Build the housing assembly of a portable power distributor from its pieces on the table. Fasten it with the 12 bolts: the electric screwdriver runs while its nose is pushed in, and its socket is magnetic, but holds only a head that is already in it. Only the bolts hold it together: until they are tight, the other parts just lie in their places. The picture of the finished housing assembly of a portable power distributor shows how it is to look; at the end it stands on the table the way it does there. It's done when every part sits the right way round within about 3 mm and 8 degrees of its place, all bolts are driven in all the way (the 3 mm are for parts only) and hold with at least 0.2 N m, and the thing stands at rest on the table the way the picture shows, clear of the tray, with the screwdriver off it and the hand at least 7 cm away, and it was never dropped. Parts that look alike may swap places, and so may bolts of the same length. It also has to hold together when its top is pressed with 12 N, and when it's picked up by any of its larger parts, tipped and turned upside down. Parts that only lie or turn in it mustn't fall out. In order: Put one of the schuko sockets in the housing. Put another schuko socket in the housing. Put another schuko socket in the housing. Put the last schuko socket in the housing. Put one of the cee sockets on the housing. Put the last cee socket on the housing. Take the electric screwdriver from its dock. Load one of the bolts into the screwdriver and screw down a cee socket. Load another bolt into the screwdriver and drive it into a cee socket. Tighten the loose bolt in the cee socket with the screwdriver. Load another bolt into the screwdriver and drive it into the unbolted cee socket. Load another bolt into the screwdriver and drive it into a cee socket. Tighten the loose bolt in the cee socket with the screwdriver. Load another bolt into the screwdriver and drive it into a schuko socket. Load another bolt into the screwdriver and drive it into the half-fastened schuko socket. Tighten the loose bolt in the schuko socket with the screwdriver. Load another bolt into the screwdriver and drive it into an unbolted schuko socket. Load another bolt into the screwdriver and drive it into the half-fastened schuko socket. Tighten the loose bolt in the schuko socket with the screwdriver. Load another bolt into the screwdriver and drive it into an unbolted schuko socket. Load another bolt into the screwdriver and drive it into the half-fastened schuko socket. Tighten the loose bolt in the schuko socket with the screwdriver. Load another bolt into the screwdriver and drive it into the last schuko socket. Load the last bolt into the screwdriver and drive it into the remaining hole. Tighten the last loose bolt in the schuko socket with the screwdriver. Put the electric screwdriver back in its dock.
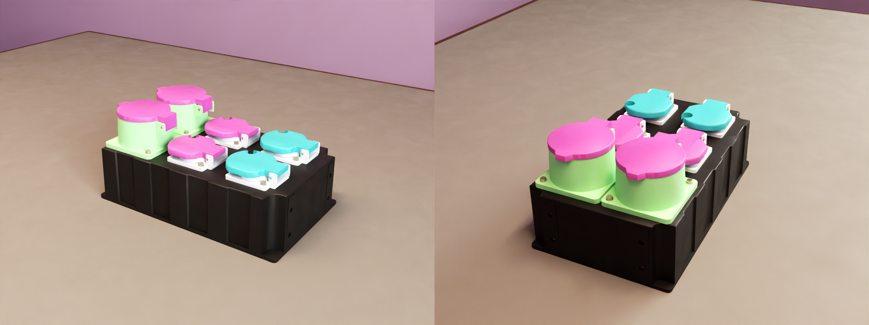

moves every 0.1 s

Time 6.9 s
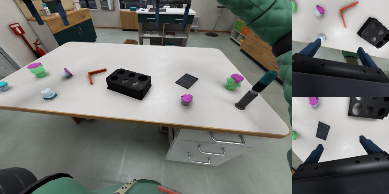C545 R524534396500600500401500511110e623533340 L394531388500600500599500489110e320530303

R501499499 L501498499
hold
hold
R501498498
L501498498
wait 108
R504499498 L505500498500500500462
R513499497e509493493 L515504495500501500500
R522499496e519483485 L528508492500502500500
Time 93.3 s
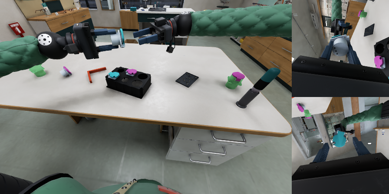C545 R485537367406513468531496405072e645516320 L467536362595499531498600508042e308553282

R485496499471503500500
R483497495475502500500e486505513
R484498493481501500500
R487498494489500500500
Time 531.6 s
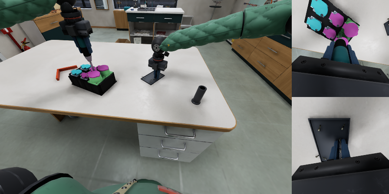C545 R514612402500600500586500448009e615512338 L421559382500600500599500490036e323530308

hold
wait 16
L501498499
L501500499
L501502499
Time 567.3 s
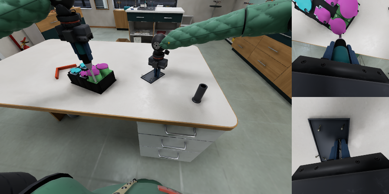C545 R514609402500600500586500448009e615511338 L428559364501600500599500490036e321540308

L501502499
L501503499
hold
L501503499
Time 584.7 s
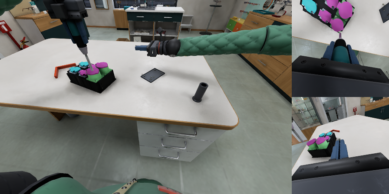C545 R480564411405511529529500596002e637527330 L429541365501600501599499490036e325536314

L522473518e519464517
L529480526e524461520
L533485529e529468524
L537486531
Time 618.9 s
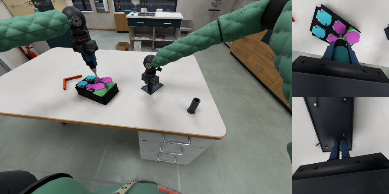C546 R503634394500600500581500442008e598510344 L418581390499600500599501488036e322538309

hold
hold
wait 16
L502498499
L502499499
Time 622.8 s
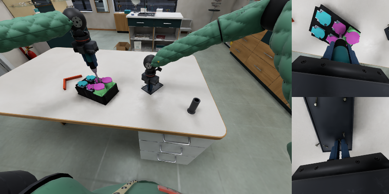C546 R503634394500600500581500442008e598510344 L418582391500600500599501488036e323539309

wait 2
L501499499
L501500499
L501502499
L501503499
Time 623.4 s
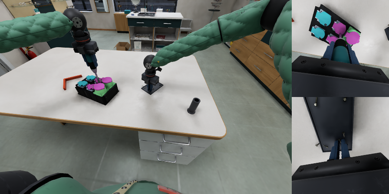C545 R503634394500600500581500442008e598510345 L418582391499600500599501488036e323539309

L501503499
hold
L500502500
L500501499
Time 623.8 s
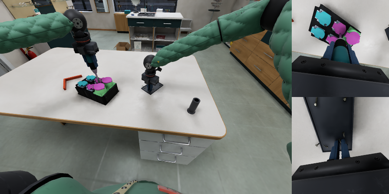C545 R503634394500600500581500442008e598510345 L418583391499600500599501488036e322539309

hold
L501501498
hold
hold
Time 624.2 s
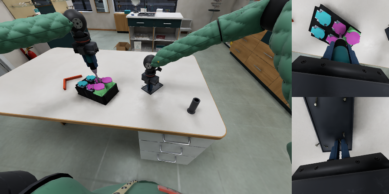C545 R503634394500600500581500442008e598510345 L418583391500600501599500488036e322539309

hold
L501501499
L501501500
hold
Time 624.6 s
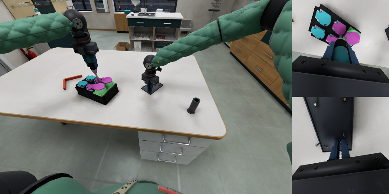C545 R503634394500600500581500442008e598510345 L418583391500600500599500488036e322539309

L501499499
L500498498
hold
hold
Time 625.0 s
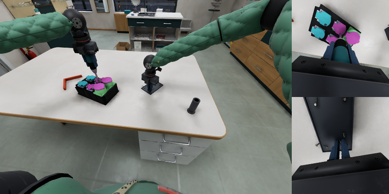C545 R503634394500600500581500442008e598510345 L418583391500600500599500488036e322539309

L501499499
hold
hold
hold
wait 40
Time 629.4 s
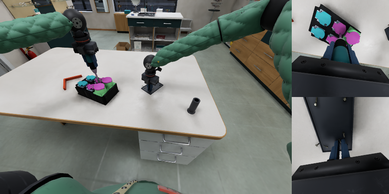C545 R503634394500600500581500442008e598510345 L418583391500600500599500488036e322539309

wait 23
R500500499500500500497
hold
hold
hold
R500497499501499500497 L501495499
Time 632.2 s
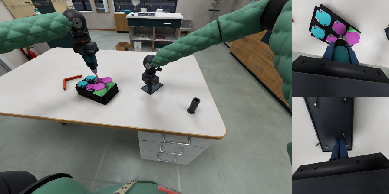C545 R503634394500600500581500442002e598510345 L418583391500600500599500488036e322539309

R500490499501497502500 L501483499
R499481500502493506500 L504470500
R498476502504487510504 L512463502
R496477503507482513500 L522465504e516485521
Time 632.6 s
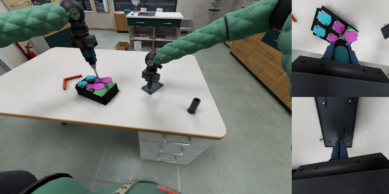C546 R502628394492600503587508451002e605509342 L420573391500600500599500488036e324536311

R494480505509479515500 L531472509
R492482507510478516500 L538479512
R492483508512477516500 L544482513e532487536
R492482508513477516500 L546483513
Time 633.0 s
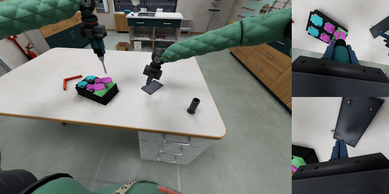C546 R498620398469594511593533484002e619517338 L435564396499600500599501488036e334530323

R492481507515478515500 L546483512
R492480506517479515500 L547484512e537487534
R492480506518480515500 L547483513
R494479507519481514500 L547482513
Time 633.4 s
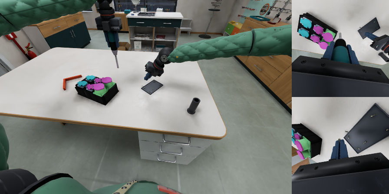C546 R494612401445582518583551522002e631529333 L454558402499600500599501488036e348523336

R494480507520482514500 L547483512e542489530
R493480507521483513500 L545485512
R493480506523484513500e515545494 L541486511
R493479506524485513500 L535488510
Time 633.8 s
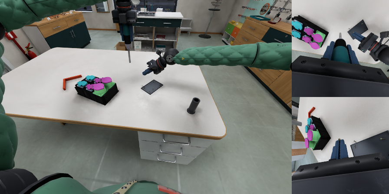C546 R491605404426563523563552558002e639544329 L472553408499600500599501488036e364518346

R493479505525486513500 L526492507
R493481505525488512500 L518498504
R493480506526490512500 L509500502
R492481506527491512500 L503501500
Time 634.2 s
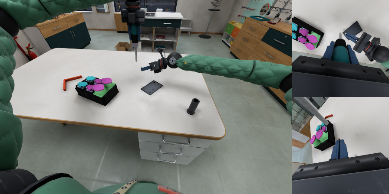C546 R488597407412540527542534584002e643565325 L481553410499600500599501488036e371518350

R489485505527492512500 L500500499
R486489505525494511500e483576495
R485494504521496509500
R485497503515498507500
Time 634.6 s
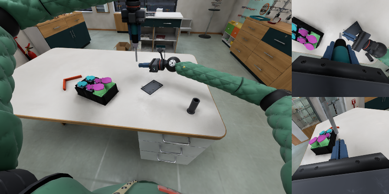C546 R484592410406518529531509595002e639591323 L481553410500600500599500488036e371518351

R488498502508499504500
R492499500504500502500
R496498499
hold
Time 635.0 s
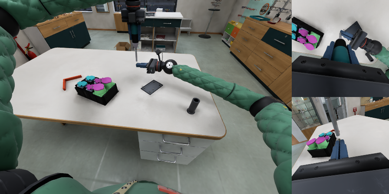C546 R480592411405510529529500596002e635599323 L481553410500600500599500488036e371518350

hold
hold
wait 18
L500499499
L500502499
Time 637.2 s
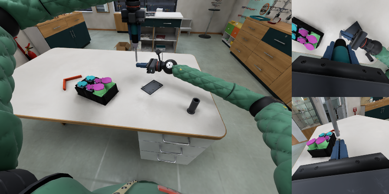C546 R480592411405510529529500596002e635599323 L481553411500600500599500488036e371518351

L500503499
L500503499
L500501498
L501501498
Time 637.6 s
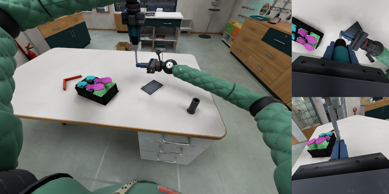C546 R480592411405510529529500596002e635599323 L480555410500600501599500488036e371519351

L501501499
L501502499
L500503499e504503503
L500503499
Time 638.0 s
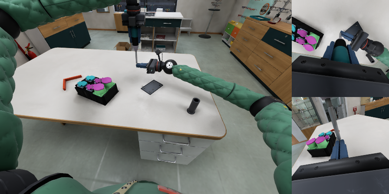C546 R480592411405511529529500596002e635599323 L480557411500600500599500488036e370519351

L500502499
hold
L501503499
hold
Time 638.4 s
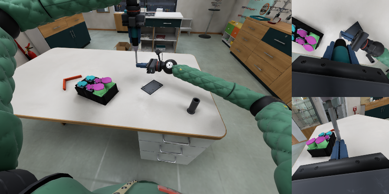C546 R480592411405511529529500596002e635598323 L481557411500600500599501488036e370519351

hold
L500501498
L500499498
L500497499
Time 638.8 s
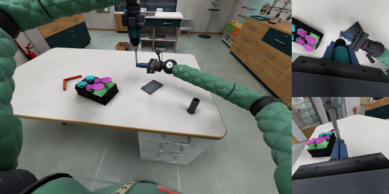C546 R480592411405511529529500596002e635598323 L480557411500600501599500488036e370519350

L501497499
L501498499
hold
hold
hold
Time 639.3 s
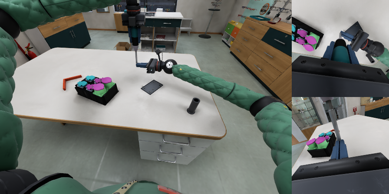C546 R480592411405511529529500596001e635599323 L480557411500600500599500488036e371519351

hold
hold
hold
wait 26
R500498498500500500515
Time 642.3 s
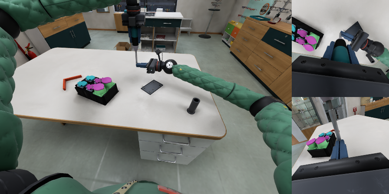C546 R480592411405510529529500596001e635599323 L480557411500600500599500488036e370519351

R500498498500500500510
R500497499
R500498499
hold
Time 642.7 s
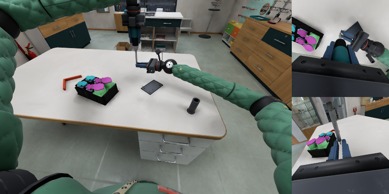C546 R480592411405511529529500596011e635598323 L480557411500600500599500488036e370519351

hold
L500497498
R507499496497500499500 L491496499
R515499493494501498500 L479496499
R519500491488502496500 L466498497
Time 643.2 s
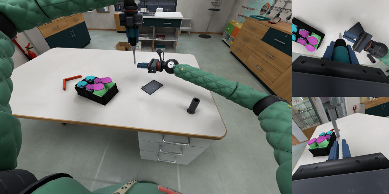C546 R483592410405513529530504595011e638595322 L476557411500600501599500488036e367520349

R518503489481503493500 L458502494e473509485
R518505487476505490500e516446503 L453505493
R518506486474507489500 L451507493
R517506485473508488500 L451509493
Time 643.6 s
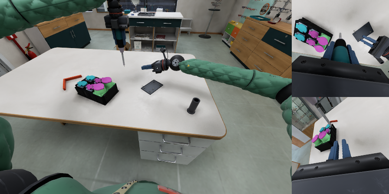C546 R489594406409530529537526589011e647571322 L460559409500600501599500488036e352523340

R517504486473510488500 L451509493e471513478
R516506487474512488500 L451508493
R515508488475513488500 L451507493
R512512491475514487500 L450508492e474513476
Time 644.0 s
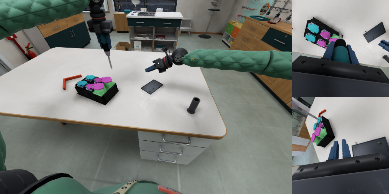C546 R497597400422558525558551564011e648547322 L436563406500600501599500488036e338529328

R509517493476515487500e483472513 L450509492
R507520494478517487500 L456509493
R508522495479518486500 L464511494
R508521495480519486500 L475512495
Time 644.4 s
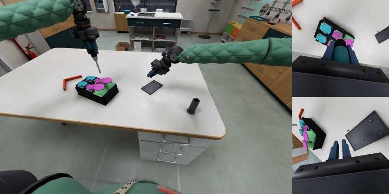C545 R501606398438576520577554533011e641535327 L419569404500600501599500488036e328534316

R507520496482520486500 L486512496
R507520496483521485500 L495510497
R507520495485521485500 L499506498
R508520495486523484500e462480519 L501502499
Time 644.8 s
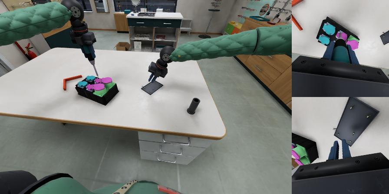C546 R504616397464592512592538490011e630525333 L413576403500600500599500488036e325537313

R507519495488523484500 L501499499
R506518495489523484500
R506518495491522484500
R505519497493519486500
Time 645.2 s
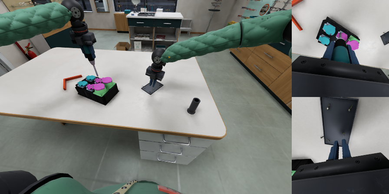C546 R507625395489599504588512455011e616517339 L413576403500600500599500488036e325537313

R504517498495515489500
R503513498497509493500
R502507499499504497500
R501503498
